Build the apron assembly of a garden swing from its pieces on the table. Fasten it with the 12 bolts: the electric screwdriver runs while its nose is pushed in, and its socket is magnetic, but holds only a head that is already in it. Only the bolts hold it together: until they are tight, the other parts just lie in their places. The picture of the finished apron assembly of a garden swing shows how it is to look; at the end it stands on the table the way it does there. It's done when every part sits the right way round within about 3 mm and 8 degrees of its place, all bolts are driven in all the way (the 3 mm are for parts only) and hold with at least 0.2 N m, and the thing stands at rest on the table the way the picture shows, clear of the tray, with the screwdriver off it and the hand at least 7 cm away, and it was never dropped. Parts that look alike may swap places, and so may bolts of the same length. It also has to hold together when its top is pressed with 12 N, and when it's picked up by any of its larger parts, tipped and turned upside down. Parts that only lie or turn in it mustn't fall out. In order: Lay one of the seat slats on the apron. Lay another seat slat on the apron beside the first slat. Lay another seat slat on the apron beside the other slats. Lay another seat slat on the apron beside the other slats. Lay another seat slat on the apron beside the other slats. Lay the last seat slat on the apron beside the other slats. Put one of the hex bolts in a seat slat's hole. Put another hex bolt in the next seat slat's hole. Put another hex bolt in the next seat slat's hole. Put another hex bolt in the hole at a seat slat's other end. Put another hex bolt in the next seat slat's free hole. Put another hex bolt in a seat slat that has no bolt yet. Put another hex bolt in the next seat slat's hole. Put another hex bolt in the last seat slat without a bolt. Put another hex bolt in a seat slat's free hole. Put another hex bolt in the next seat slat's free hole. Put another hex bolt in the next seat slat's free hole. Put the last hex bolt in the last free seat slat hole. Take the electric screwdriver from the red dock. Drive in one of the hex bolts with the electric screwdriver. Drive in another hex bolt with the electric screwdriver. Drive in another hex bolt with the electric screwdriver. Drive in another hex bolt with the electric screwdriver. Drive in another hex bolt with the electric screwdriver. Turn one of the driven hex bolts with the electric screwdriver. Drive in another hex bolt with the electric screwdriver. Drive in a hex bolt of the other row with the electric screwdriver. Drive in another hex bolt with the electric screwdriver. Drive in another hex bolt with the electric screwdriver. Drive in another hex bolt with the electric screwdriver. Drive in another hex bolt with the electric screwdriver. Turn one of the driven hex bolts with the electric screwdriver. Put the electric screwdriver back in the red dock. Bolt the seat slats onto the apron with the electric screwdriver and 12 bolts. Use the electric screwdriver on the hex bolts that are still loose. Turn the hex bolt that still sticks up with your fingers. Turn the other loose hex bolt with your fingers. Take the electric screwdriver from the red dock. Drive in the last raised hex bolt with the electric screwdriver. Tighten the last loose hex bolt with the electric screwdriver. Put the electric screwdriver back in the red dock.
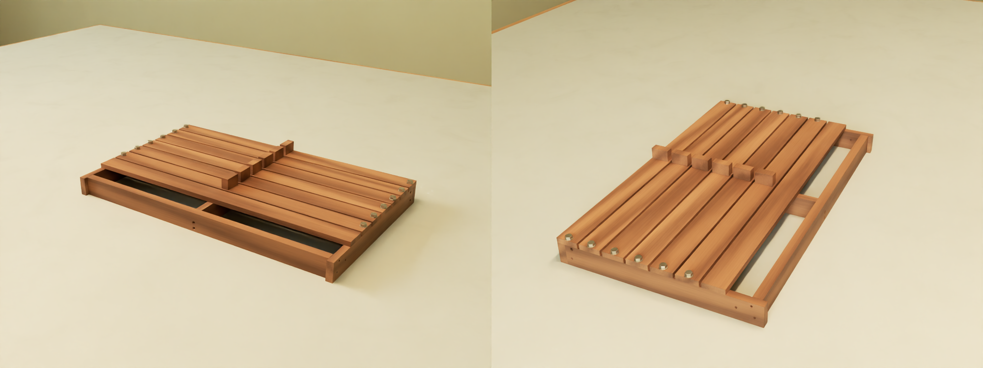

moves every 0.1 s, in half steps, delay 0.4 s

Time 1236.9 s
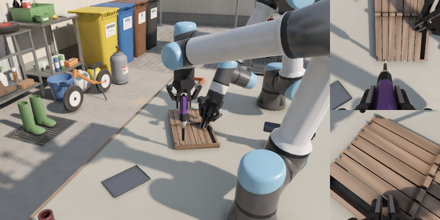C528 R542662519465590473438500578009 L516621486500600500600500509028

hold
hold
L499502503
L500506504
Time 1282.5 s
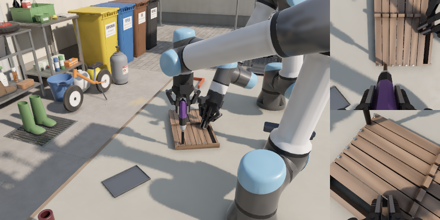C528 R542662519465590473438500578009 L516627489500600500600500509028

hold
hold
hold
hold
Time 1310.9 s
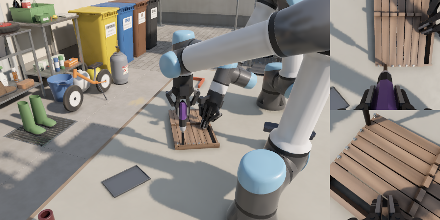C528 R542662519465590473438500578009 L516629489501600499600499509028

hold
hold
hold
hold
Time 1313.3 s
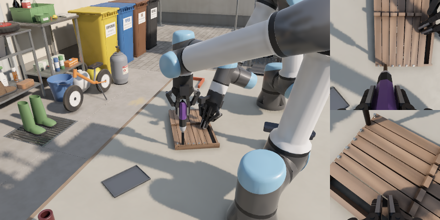C528 R542662519465590473438500578009 L516629489501600499600499509028

hold
hold
hold
hold
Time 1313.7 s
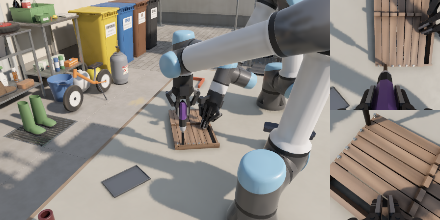C528 R542662519465590473438500578009 L516629489501600499600499509028

hold
hold
hold
hold
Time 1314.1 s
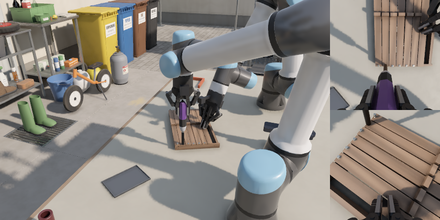C528 R542662519465590473438500578009 L516629489501600499600499509028

hold
hold
hold
hold
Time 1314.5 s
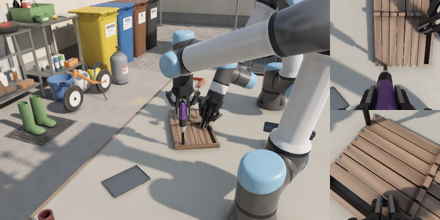C528 R542662519465590473438500578009 L516629489501600499600499509028

hold
hold
hold
hold
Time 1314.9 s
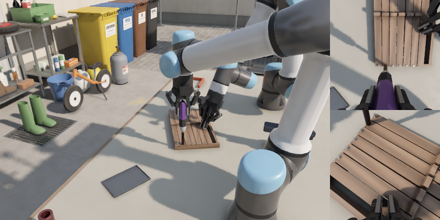C528 R542662519465590473438500578009 L516629489501600499600499509028

hold
hold
hold
hold
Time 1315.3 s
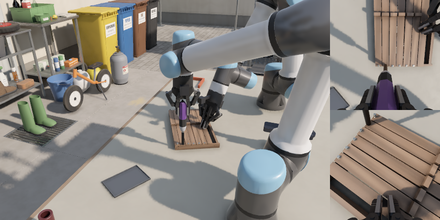C528 R542662519465590473438500578009 L516629489501600499600499509028

hold
hold
hold
hold
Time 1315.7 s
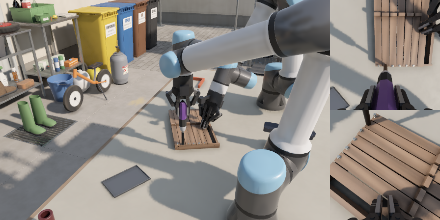C528 R542662519465590473438500578009 L516629489501600499600499509028

hold
hold
hold
hold
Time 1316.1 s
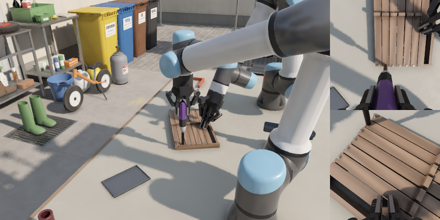C528 R542662519465590473438500578009 L516629489501600499600499509028

hold
hold
hold
hold
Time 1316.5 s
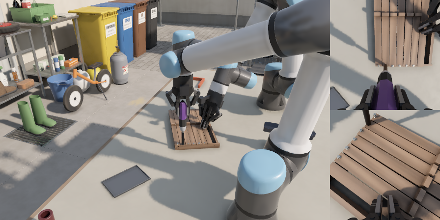C528 R542662519465590473438500578009 L516629489501600499600499509028

hold
hold
hold
hold
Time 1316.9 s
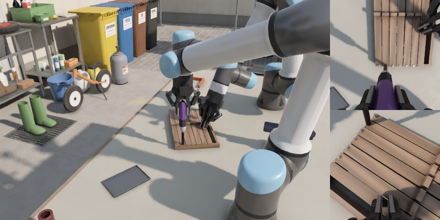C528 R542662519465590473438500578009 L516629489501600499600499509028

hold
hold
hold
hold
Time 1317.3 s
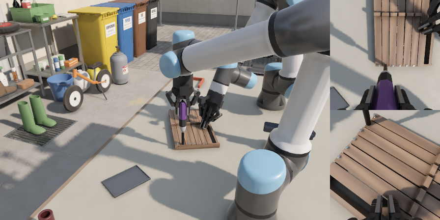C528 R542662519465590473438500578009 L516629489501600499600499509028

hold
hold
hold
hold
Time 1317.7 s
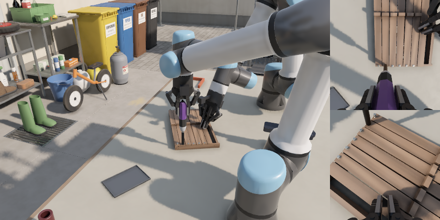C528 R542662519465590473438500578009 L516629489501600499600499509028

hold
hold
hold
hold
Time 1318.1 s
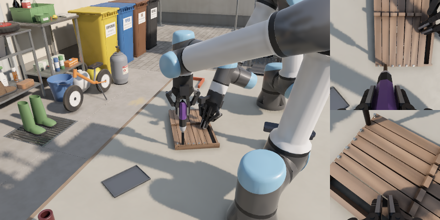C528 R542662519465590473438500578009 L516629489501600499600499509028

hold
hold
hold
hold
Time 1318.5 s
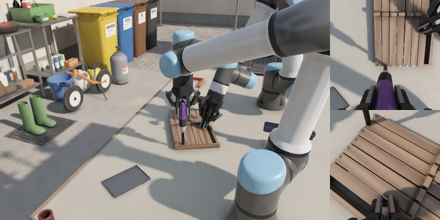C528 R542662519465590473438500578009 L516629489501600499600499509028

hold
hold
hold
hold
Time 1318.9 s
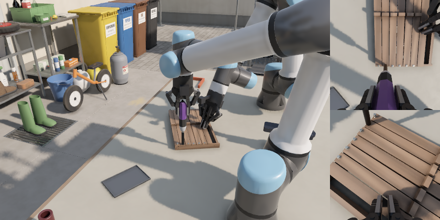C528 R542662519465590473438500578009 L516629489501600499600499509028

hold
hold
hold
hold
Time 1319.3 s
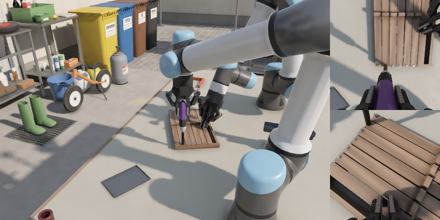C528 R542662519465590473438500578009 L516629489501600499600499509028

hold
hold
hold
hold
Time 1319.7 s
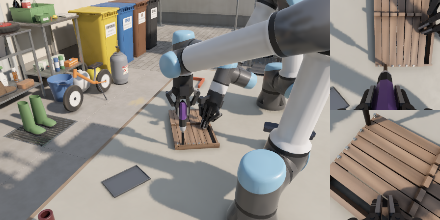C528 R542662519465590473438500578009 L516629489501600499600499509028

hold
hold
hold
hold
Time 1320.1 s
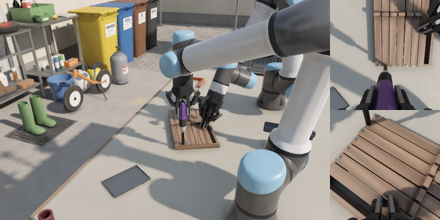C528 R542662519465590473438500578009 L516629489501600499600499509028

hold
hold
hold
hold
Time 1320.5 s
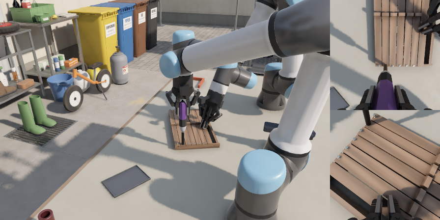C528 R542662519465590473438500578009 L516629489501600499600499509028

hold
hold
hold
hold
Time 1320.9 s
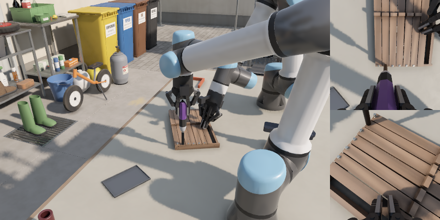C528 R542662519465590473438500578009 L516629489501600499600499509028

hold
hold
hold
hold
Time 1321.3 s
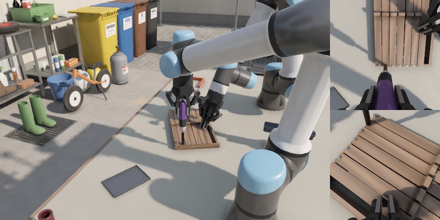C528 R542662519465590473438500578009 L516629489501600499600499509028

hold
hold
hold
hold
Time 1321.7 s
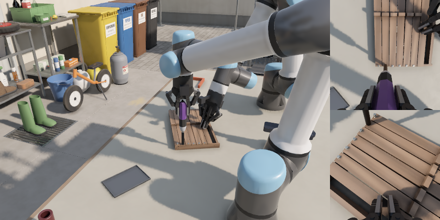C528 R542662519465590473438500578009 L516629489501600499600499509028

hold
hold
hold
hold
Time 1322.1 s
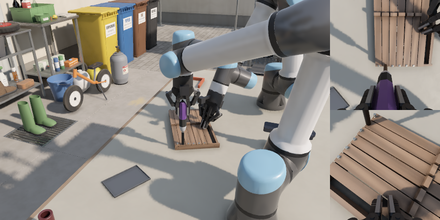C528 R542662519465590473438500578009 L516629489501600499600499509028

hold
hold
hold
hold
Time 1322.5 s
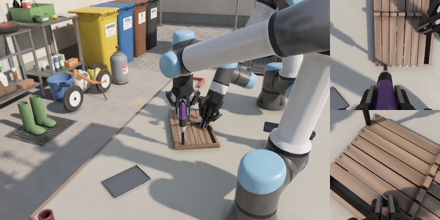C528 R541662519465590473438500578009 L516629489501600499600499509028

hold
hold
hold
hold
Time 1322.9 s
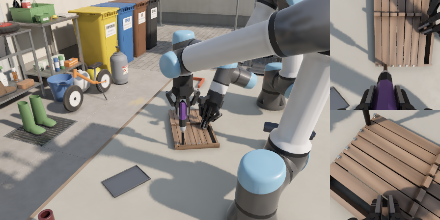C528 R541662519465590473438500578009 L516629489501600499600499509028

hold
hold
hold
hold
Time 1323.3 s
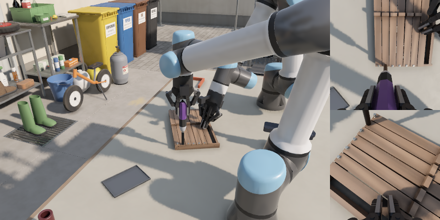C528 R541662519465590473438500578009 L516629489501600499600499509028

hold
hold
hold
hold
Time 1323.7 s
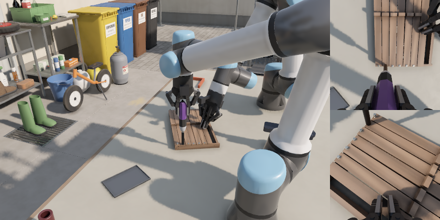C528 R541662519465590473438500578009 L516629489501600499600499509028

hold
hold
hold
hold
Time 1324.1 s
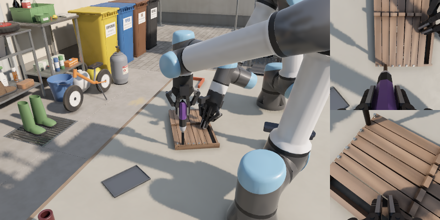C528 R541662519465590473438500578009 L516629489501600499600499509028

hold
hold
hold
hold
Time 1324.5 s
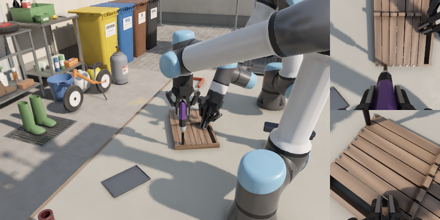C528 R541662519465590473438500578009 L516629489501600499600499509028

hold
hold
hold
hold
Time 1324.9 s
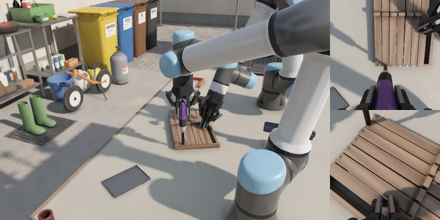C528 R541662519465590473438500578009 L516629489501600499600499509028

hold
hold
hold
hold
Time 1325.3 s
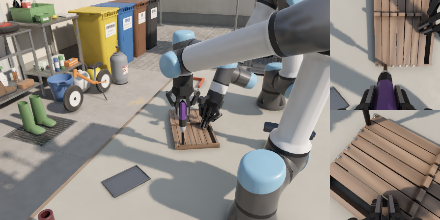C528 R541662519465590473438500578009 L516629489501600499600499509028

hold
hold
hold
hold
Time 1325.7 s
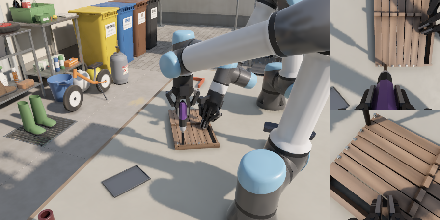C528 R541662519465590473438500578009 L516629489501600499600499509028

hold
hold
hold
hold
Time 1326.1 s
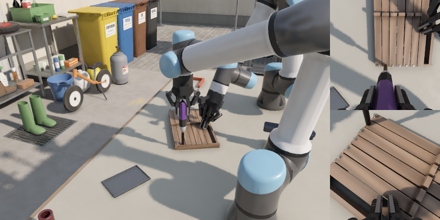C528 R541662519465590473438500578009 L516629489501600499600499509028

hold
hold
hold
hold
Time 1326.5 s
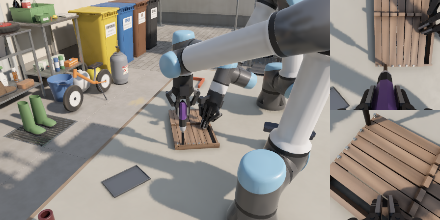C528 R541662519465590473438500578009 L516629489501600499600499509028

hold
hold
hold
hold
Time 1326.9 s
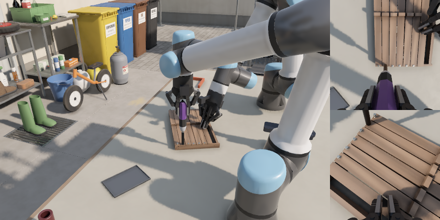C528 R541662519465590473438500578009 L516629489501600499600499509028

hold
hold
hold
hold
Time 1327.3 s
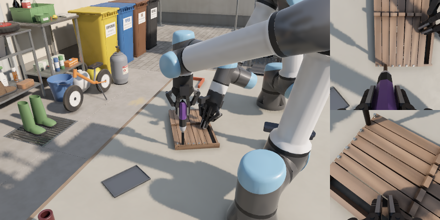C528 R541662519465590473438500578009 L516629489501600499600499509028

hold
hold
hold
hold
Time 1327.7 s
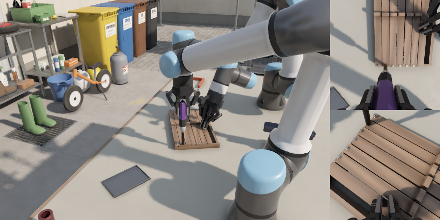C528 R541662519465590473438500578009 L516629489501600499600499509028

hold
hold
hold
hold
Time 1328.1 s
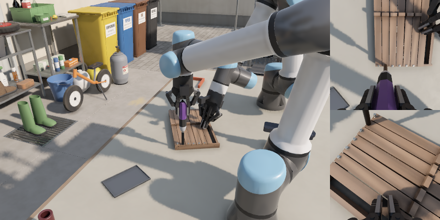C528 R541662519465590473438500578009 L516629489501600499600499509028

hold
hold
hold
hold
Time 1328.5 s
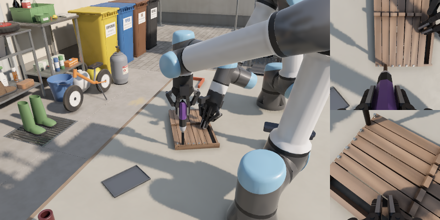C528 R541662519465590473438500578009 L516629489501600499600499509028

hold
hold
hold
hold
